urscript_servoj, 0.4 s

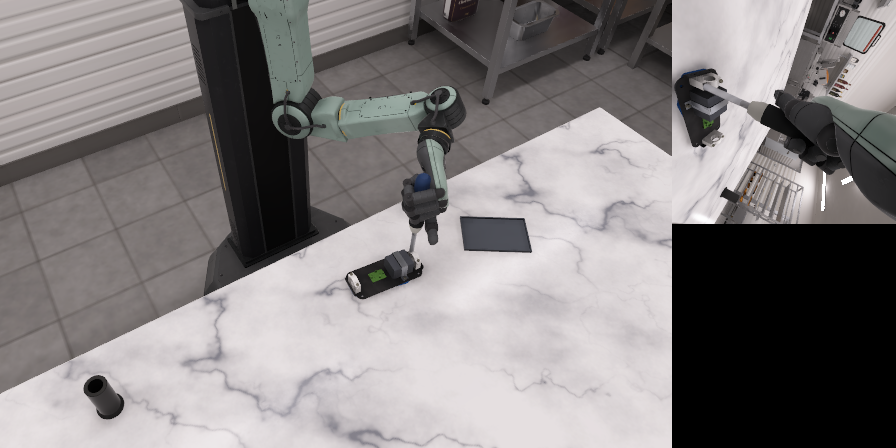R joints -38 -3 116 -75 -96 -13, 473 4 173, -1 -95 -32, 100 1 -4, 0, tips 80 114 95, 28 38 83, 6 37 70, -16 38 60. Torso joints 624. Camera 1016 -460 996, -55 34 -76, 53 85 0
servoj([-0.6655, -0.0498, 2.0267, -1.3092, -1.6766, -0.2211])
rq_move(255)
set_thumb([0.080, 0.114, 0.095])
set_index([0.028, 0.038, 0.083])
set_middle([0.006, 0.037, 0.070])
set_ring([-0.016, 0.038, 0.060])
set_torso([0.624])

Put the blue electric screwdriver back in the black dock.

servoj([-0.6655, -0.0467, 2.0305, -1.3094, -1.6783, -0.2231])
set_thumb([0.079, 0.114, 0.096])
set_index([0.029, 0.038, 0.078])
set_middle([0.006, 0.040, 0.069])
set_ring([-0.016, 0.041, 0.058])
